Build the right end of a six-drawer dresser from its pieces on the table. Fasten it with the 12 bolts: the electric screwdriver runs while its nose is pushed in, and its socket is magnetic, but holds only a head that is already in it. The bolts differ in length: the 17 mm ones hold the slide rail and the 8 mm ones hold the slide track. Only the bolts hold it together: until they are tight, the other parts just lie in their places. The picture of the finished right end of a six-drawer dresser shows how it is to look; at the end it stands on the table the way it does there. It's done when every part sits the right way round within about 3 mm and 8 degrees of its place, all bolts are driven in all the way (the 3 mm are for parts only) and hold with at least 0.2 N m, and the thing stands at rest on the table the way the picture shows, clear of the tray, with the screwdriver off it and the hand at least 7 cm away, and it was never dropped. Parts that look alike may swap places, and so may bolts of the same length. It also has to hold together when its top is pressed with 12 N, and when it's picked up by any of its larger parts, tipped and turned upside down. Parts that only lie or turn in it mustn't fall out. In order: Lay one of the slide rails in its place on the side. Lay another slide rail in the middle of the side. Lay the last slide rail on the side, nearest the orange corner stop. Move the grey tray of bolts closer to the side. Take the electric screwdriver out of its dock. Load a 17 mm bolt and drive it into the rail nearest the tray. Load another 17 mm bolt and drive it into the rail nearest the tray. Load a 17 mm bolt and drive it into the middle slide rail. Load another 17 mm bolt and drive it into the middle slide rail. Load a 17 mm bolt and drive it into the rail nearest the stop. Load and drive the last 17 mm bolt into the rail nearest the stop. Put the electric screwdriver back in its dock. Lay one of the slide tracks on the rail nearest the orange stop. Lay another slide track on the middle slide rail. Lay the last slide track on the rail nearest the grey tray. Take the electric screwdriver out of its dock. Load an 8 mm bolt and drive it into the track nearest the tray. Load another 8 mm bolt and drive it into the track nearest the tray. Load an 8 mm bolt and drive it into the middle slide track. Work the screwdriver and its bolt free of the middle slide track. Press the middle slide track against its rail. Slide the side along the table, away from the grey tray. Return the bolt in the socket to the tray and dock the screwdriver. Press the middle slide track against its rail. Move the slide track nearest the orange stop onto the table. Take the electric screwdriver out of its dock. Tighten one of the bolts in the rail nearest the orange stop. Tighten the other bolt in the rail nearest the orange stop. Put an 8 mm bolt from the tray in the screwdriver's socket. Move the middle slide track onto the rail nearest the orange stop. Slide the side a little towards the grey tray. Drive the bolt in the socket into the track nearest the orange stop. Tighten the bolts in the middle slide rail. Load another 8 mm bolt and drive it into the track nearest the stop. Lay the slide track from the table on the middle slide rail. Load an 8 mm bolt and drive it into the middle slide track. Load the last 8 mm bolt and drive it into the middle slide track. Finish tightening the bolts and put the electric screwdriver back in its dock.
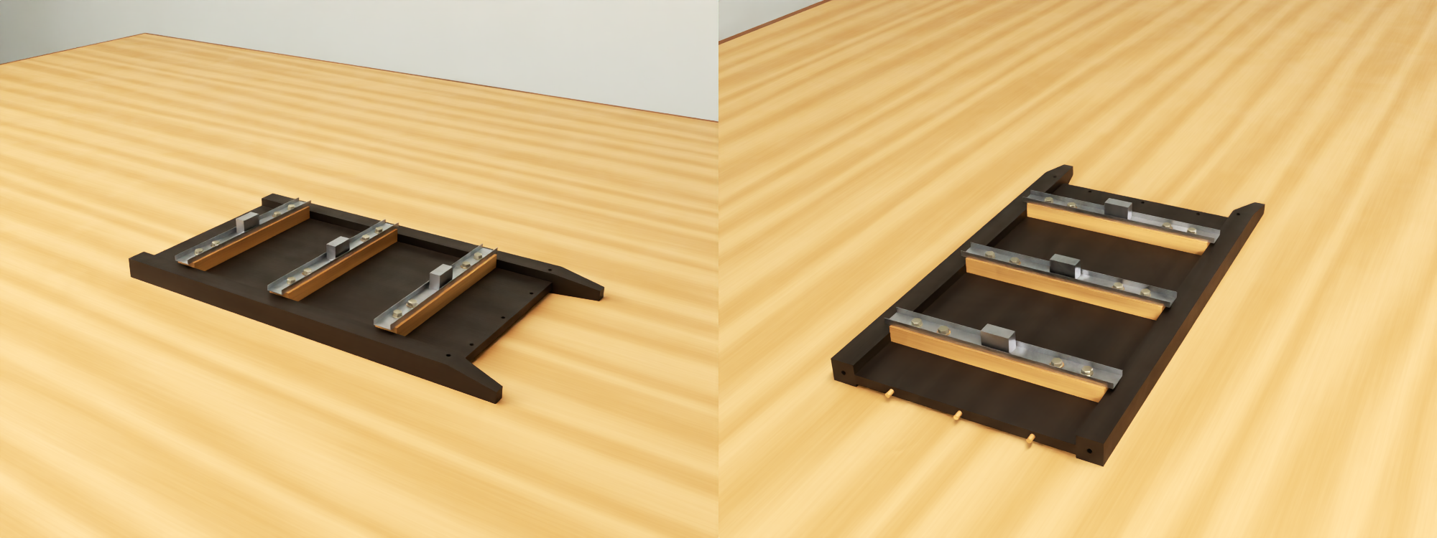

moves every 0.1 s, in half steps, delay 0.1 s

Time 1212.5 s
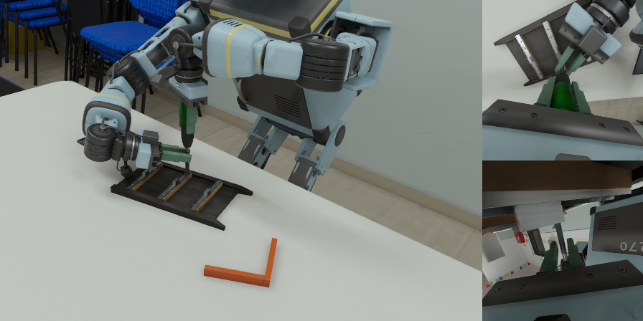C530 R476657525596520520480500598019e426634590 L474638524500600501448499585031e542579487

hold
hold
hold
hold
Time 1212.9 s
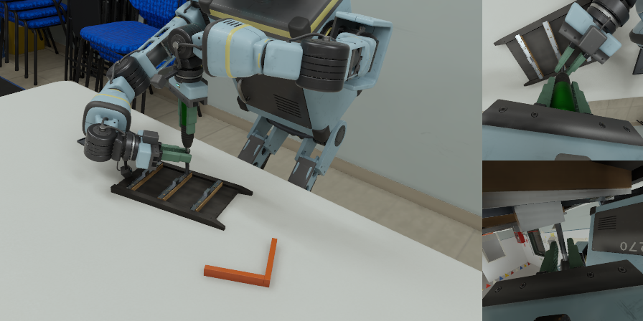C530 R476657525596520520480500598019e426634590 L474638524501600501448499585031e542579487

hold
hold
hold
hold
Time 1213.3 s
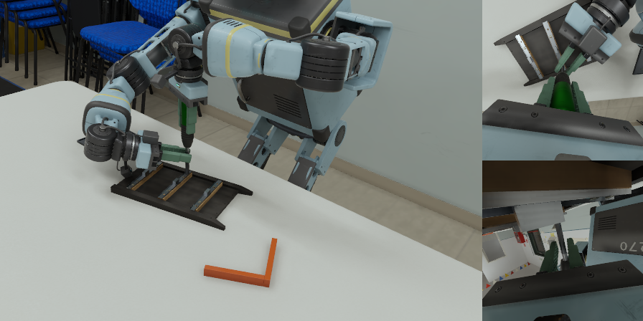C530 R476657525596520520480500598019e426634590 L474638524500600501448499585031e542579487

hold
hold
hold
hold
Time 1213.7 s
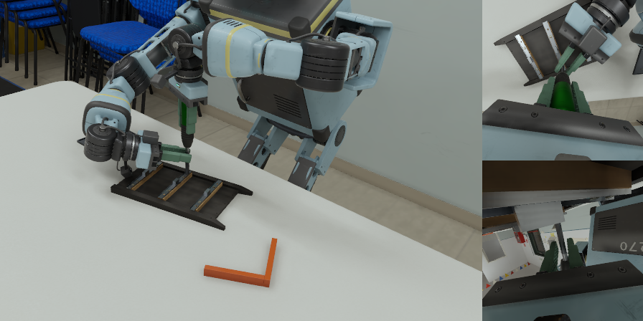C530 R476657525596520520480500598019e426634590 L474638524500600501448499585031e542579487

hold
hold
hold
hold
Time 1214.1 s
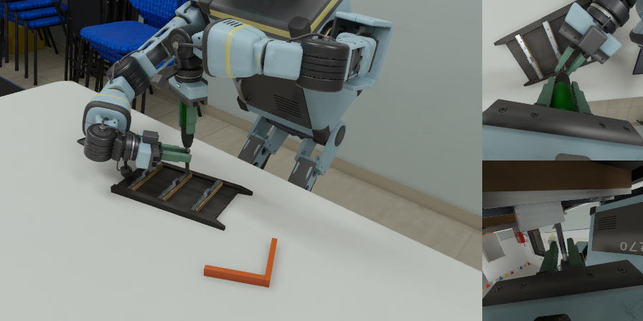C530 R476657525596520520480500598019e426634590 L474638524501600501448499585031e542579487

hold
hold
hold
hold
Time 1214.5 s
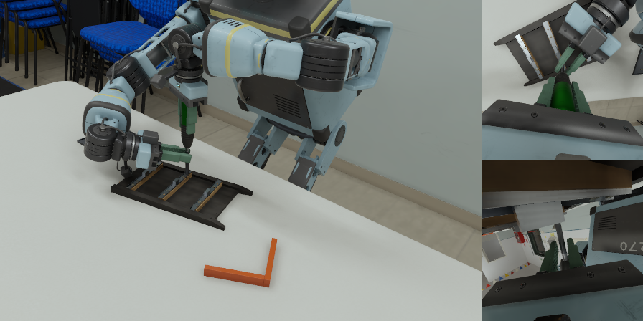C530 R476657525596520520480500598019e426634590 L474638524500600501448499585031e542579487

hold
hold
hold
hold
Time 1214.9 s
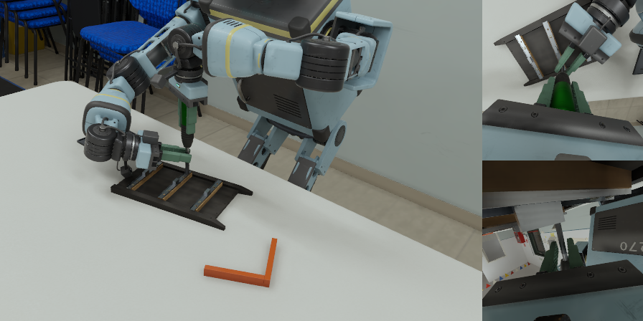C530 R476657525596520520480500598019e426634590 L474638524501600501448499585031e542579487

hold
hold
hold
hold
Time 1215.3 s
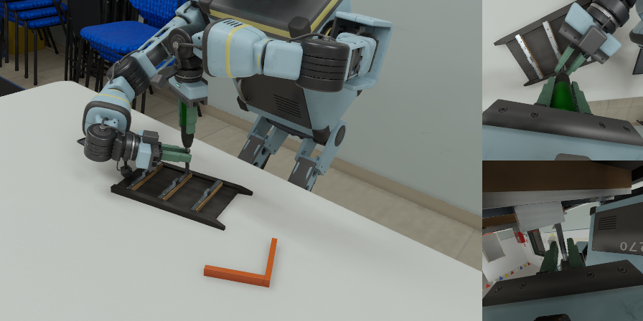C530 R476657525596520520480500598019e426634590 L474638524500600501448499585031e542579487

hold
hold
hold
hold
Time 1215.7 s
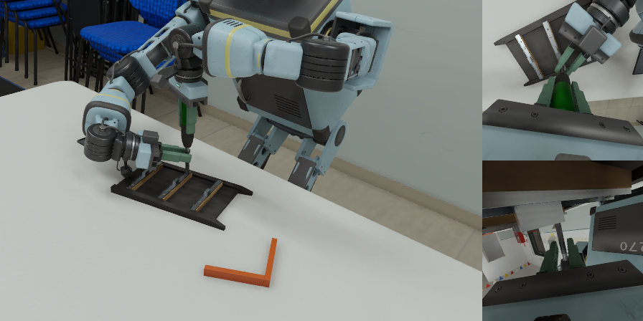C530 R476657525596520520480500598019e426634590 L474638524500600501448499585031e542579487

hold
hold
hold
hold
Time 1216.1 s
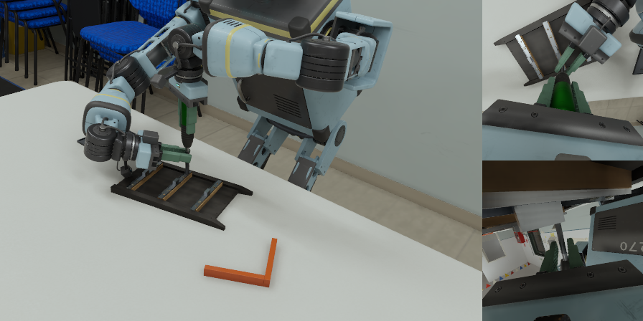C530 R476657525596520520480500598019e426634590 L474638524501600501448499585031e542579487

hold
hold
hold
hold
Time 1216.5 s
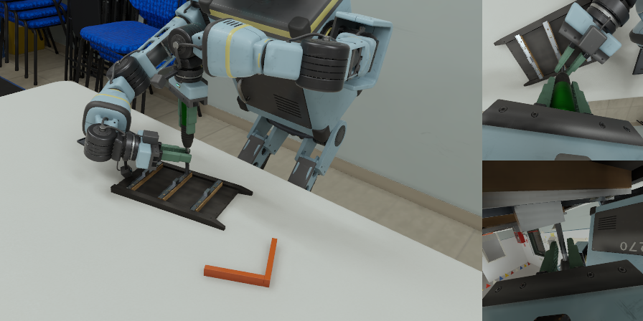C530 R476657525596520520480500598019e426634590 L474638524500600501448499585031e542579487

hold
hold
hold
hold
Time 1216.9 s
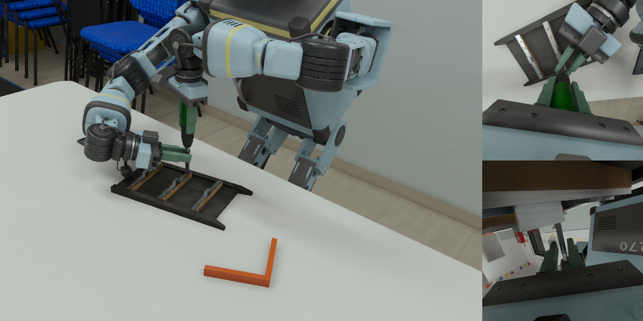C530 R476657525596520520480500598019e426634590 L474638524500600501448499585031e542579487

hold
hold
hold
hold
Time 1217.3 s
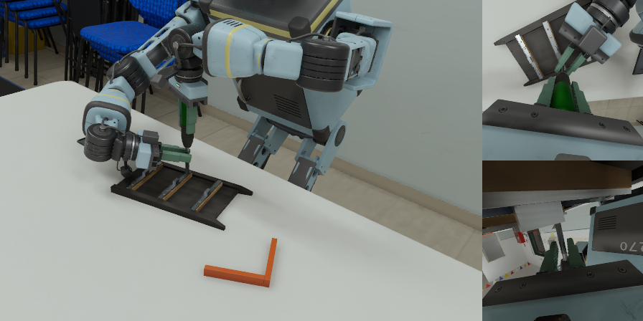C530 R476657525596520520480500598019e426634590 L474638524500600501448499585031e542579487

hold
hold
hold
hold
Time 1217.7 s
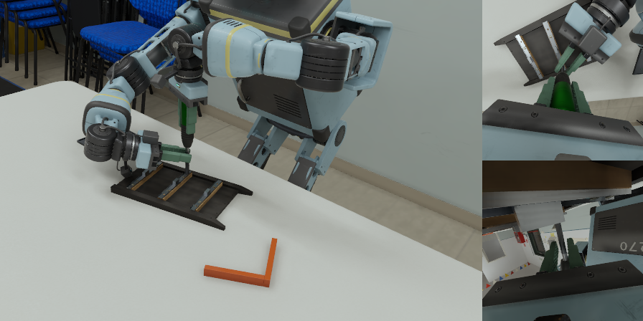C530 R476657525596520520480500598019e426634590 L474638524501600501448499585031e542579487

hold
hold
hold
hold
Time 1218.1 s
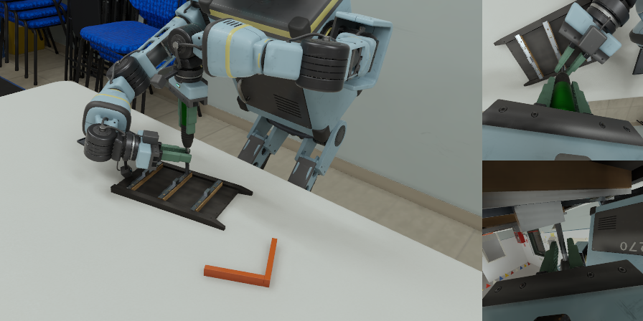C530 R476657525596520520480500598019e426634590 L474638524501600501448499585031e542579487

hold
hold
R500502500500506500500
R500502503500518500500 L498502501
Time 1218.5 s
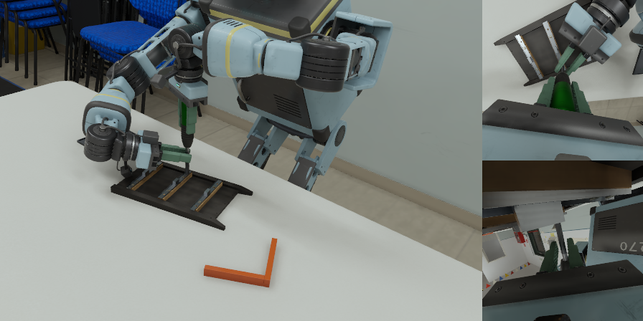C530 R476657525596520519480500598019e426634590 L474638524500600501448499585031e542579487

R500502503500530500500
R497500500500536500500
R498498497500538500500
R499498496500538500500e469512567
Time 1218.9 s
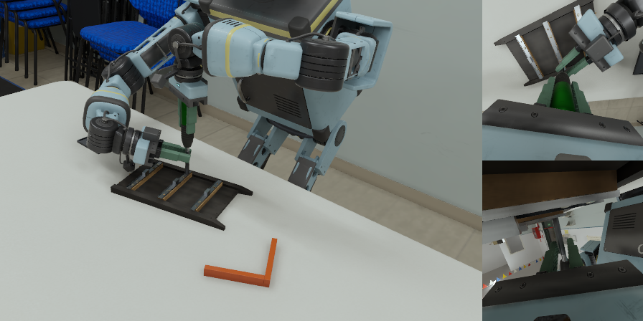C530 R476657525598520498502500600019e421638601 L474638524501600501448500585031e542579487

R499500498500536500500
R498500497500536500500
R498500497499536498500
R499498498499536498500
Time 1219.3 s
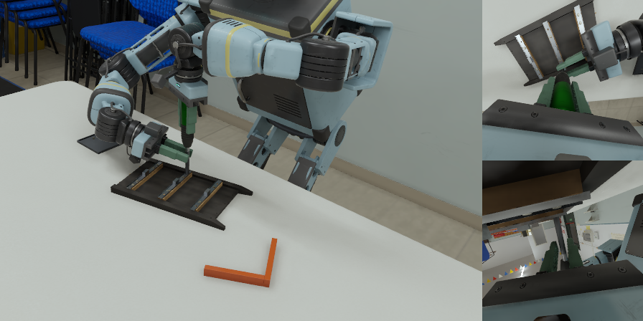C530 R476657524594521471529500596019e415641614 L474638524501600501448500585031e542579487

R499498498500536500500
R498500497500538500500
R498500497500538500500
R499500498500536500500
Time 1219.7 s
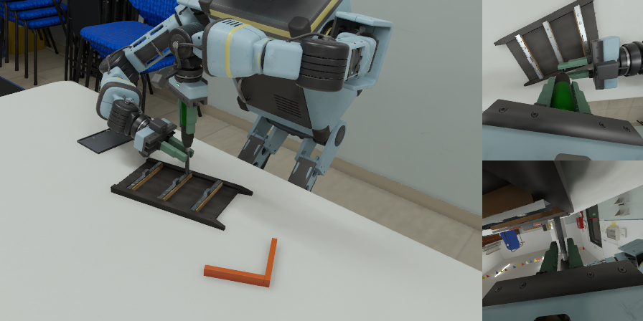C530 R476657523582521447554500584019e412642626 L474638524501600501448500585031e542579487

R498500497500536500500
R498502497500536500500e473460514
R503496498499532498500
R509492498498524497500
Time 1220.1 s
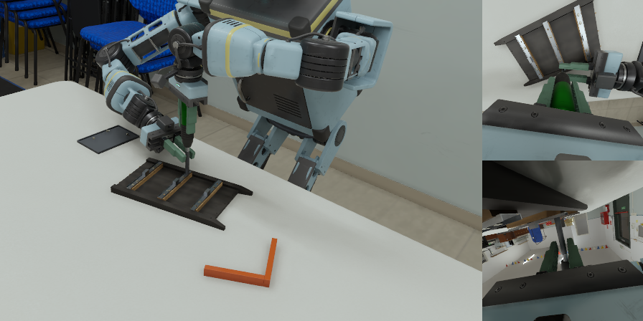C530 R476657523565521427574500567019e408638632 L474638524501600501448500585031e542579487

R500498500499518498500e463400453
R492502499500518500500e476420460
R493506501501518502500
R496504501502512503500
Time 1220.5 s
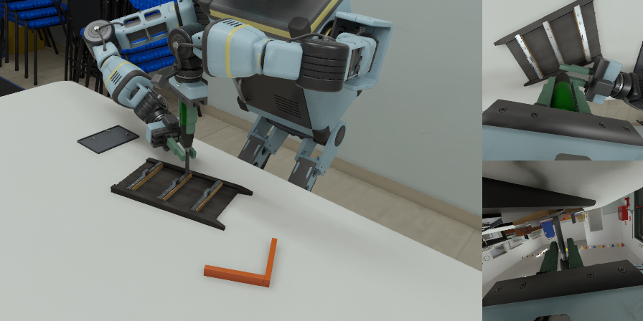C530 R476657523554520418583499555019e401619624 L474638524501600501448500585031e542579487

hold
hold
R500500500500500500481
hold
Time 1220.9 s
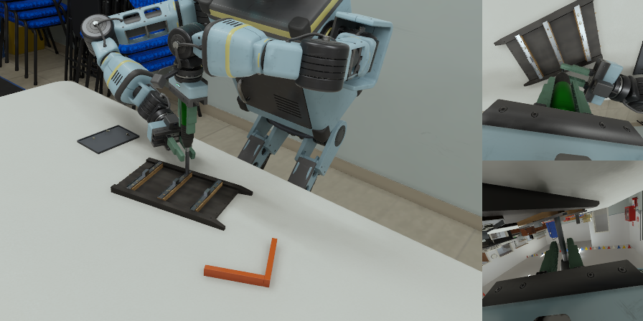C530 R475657523551521417585500552019e400614621 L474638524501600501448500585031e542579487

hold
hold
hold
hold
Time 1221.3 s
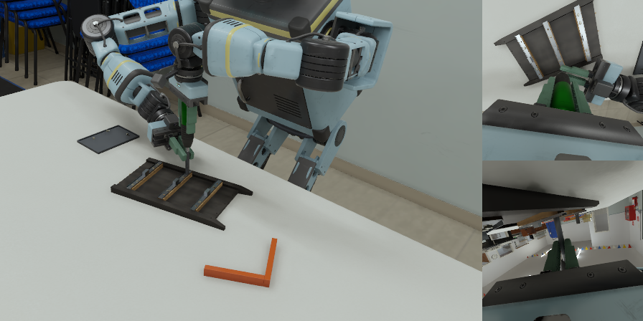C530 R475657523551521417585499552010e400615621 L474638524500600501448500585031e542579487

R499500498498498501500
R502498499497494500500
R500498500497488500500 L497502500
R504496499498484501500
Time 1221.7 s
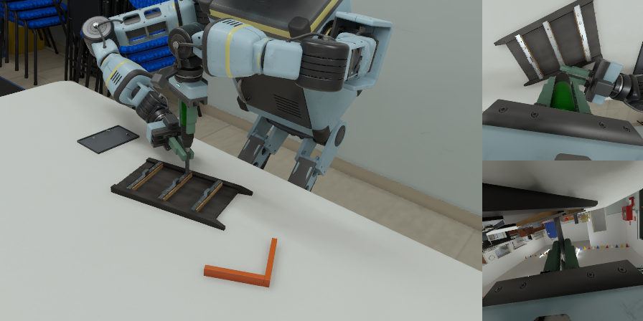C530 R475657523554521418584499555010e400616623 L474638524501600501448500585031e542579487

R506496498498484501500 L497502500
R499500498498484501500 L494502499
R496500501498476501500
R496500501498470501500 L494502499498500504500
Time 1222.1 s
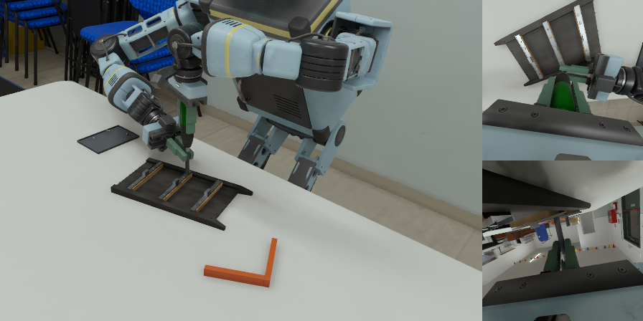C530 R475657523564522426576498566010e405632631 L474638524501600501448500585031e541579487

R496500501497466502500
R498500501496466501500
R498500501496464501500 L494502499
R498500501497464502500
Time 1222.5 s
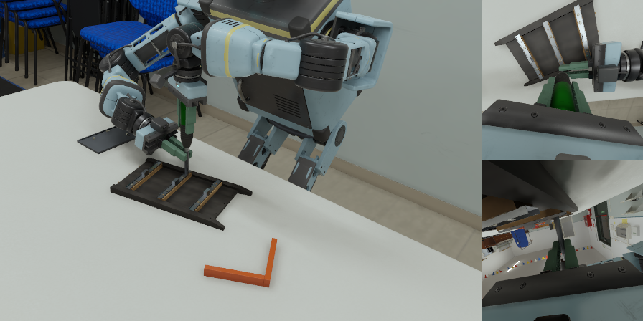C530 R475657524581521445556498583010e412642629 L473638524501600501448500585031e541579488

R498500501498464501500 L494500499
R498500501498464501500 L494500499
R498500501497464502500
R498500501497466502500 L494500499
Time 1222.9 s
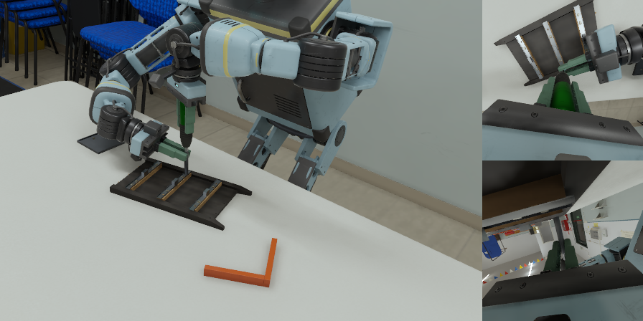C530 R475657524593520470531498595009e414642619 L473638524501600501448500585031e541579488

R498500501497466502500 L493500501
R500500503497464502500
R500500503498464501500
R500500503498464501500 L494502499
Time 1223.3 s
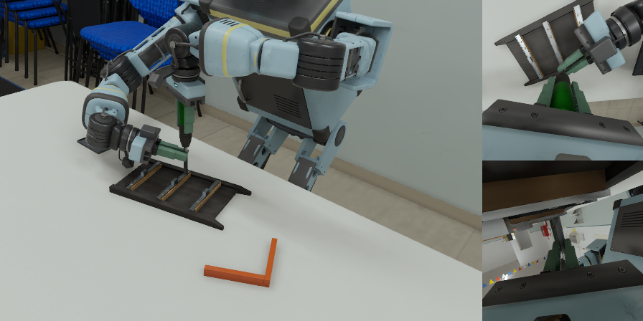C530 R474657524598520495505499600010e418639606 L473638524501600500448500585031e540579488

R500500503497464500500
R500500503497466500500
R500500503497480500500
R500500503498494501515 L494500499
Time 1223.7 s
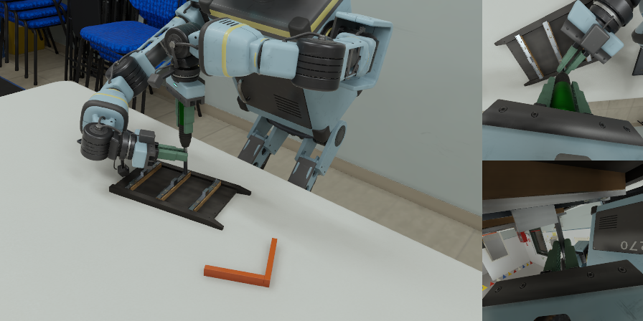C530 R474657525596520519480500598010e425634591 L472638524501600501448500585031e540579488

R500500503498500501509 L494500499
hold
hold
hold
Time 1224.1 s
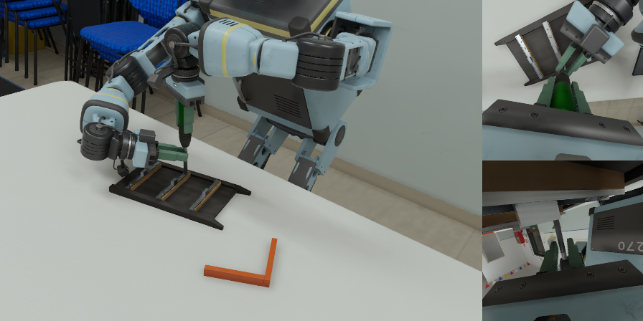C530 R474657525596521520480500598019e426634590 L472638524502600501448500585031e540579488

hold
hold
hold
hold
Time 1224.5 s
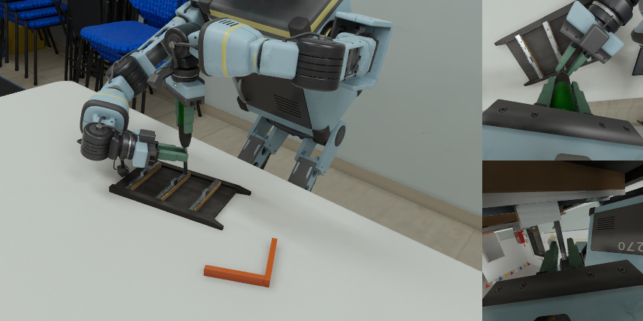C530 R474657525596521520480500598019e426634590 L472638524502600501448500585031e540579488

R500500500
hold
hold
hold
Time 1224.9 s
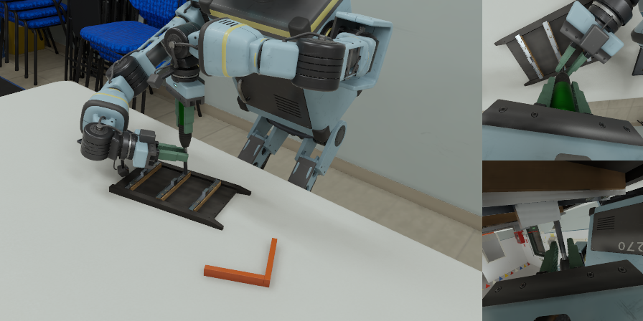C530 R474657525596521520480500598019e426634590 L472638524502600501448500585031e540579488

hold
hold
hold
hold
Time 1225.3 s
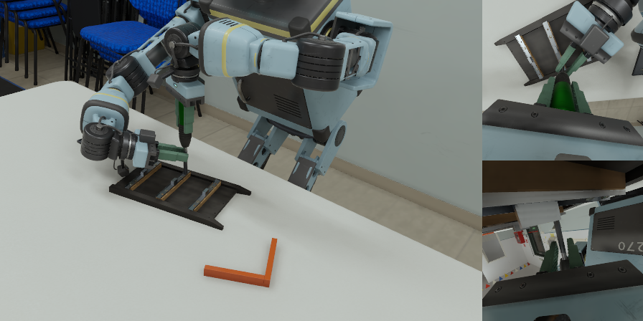C530 R474657525596521520480500598019e426634590 L472638524502600501448500585031e540579488

hold
hold
hold
hold
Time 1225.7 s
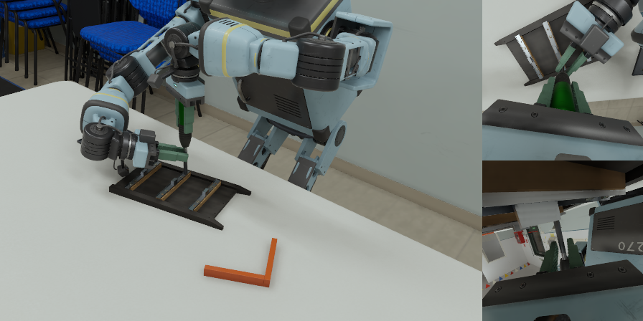C530 R474657525596521520480500598019e426634590 L472638524502600501448500585031e540579488

hold
hold
hold
hold
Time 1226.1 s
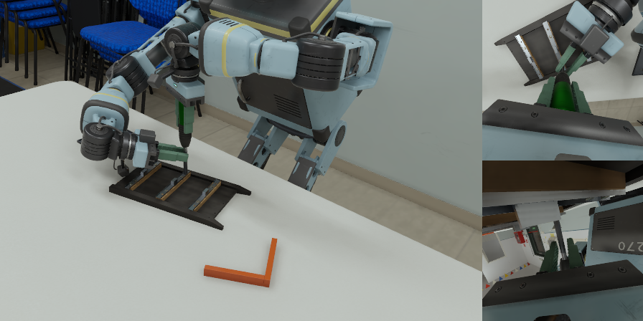C530 R474657525596521520480500598019e426634590 L472638524502600501448500585031e540579488

hold
hold
hold
hold
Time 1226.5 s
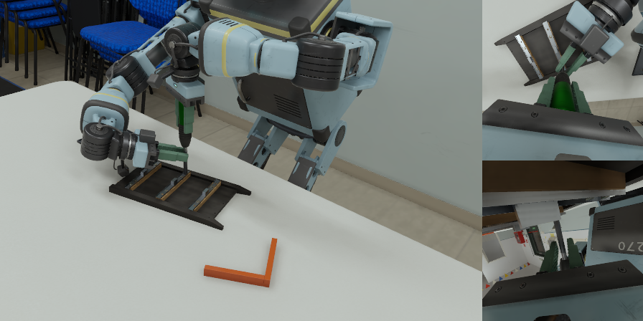C530 R474657525596521520480500598019e426634590 L472638524502600501448500585031e540579488

hold
hold
hold
hold
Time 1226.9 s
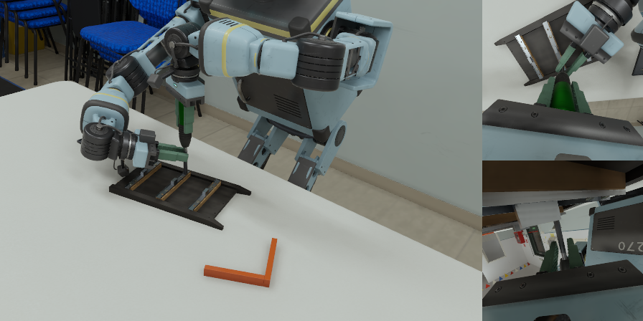C530 R474657525596521520480500598019e426634590 L472638524502600501448500585031e540579488

hold
hold
hold
hold
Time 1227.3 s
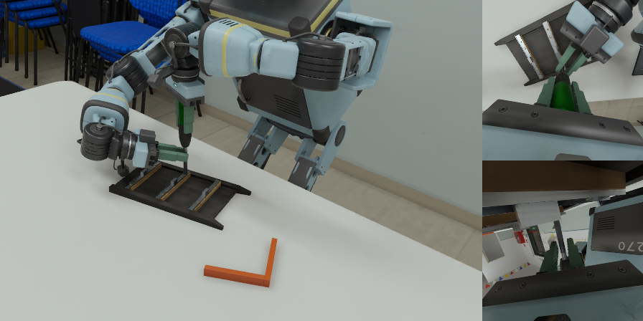C530 R474657525596521520480500598019e426634590 L472638524502600501448500585031e540579488

hold
hold
hold
hold
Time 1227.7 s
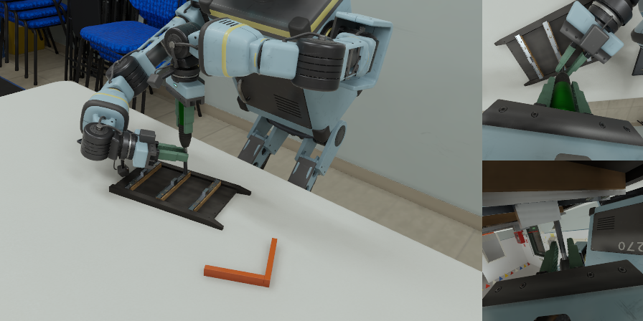C530 R474657525596521520480500598019e426634590 L472638524502600501448500585031e540579488

hold
hold
hold
hold
